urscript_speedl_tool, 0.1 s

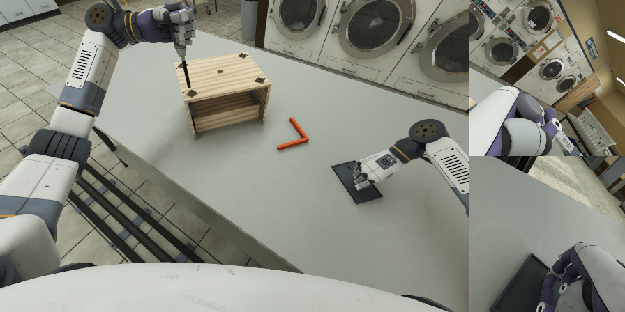R 418 569 283, -6 100 -2, -92 -6 -38, 0, tips 18 41 105, 19 54 107, 6 45 63, -10 42 57, -22 41 52. L -88 170 466, 74 0 -67, -67 6 -74, 0, tips 35 -65 102, 20 -39 66, 6 -38 67, -9 -33 63, -22 -31 60. Base. Camera 581, 0 81 58, 100 0 0

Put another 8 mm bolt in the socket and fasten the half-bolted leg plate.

speedl(in_tool([-0.003, -0.001, -0.018, 0.00, 0.00, 0.00]), a=5) # right
rq_move(255) # right
set_thumb([0.000, 0.000, 0.000]) # right
set_index([0.000, 0.000, 0.000]) # right
set_middle([0.000, 0.000, 0.000]) # right
set_ring([0.000, 0.000, 0.000]) # right
set_little([0.000, 0.000, 0.000]) # right
speedl(in_tool([0.000, 0.000, 0.000, 0.00, 0.00, 0.00]), a=5) # left
rq_move(255) # left
set_thumb([0.000, 0.000, 0.000]) # left
set_index([0.000, 0.000, 0.000]) # left
set_middle([0.000, 0.000, 0.000]) # left
set_ring([0.000, 0.000, 0.000]) # left
set_little([0.000, 0.000, 0.000]) # left
set_base([0.000, 0.000, 0.00])
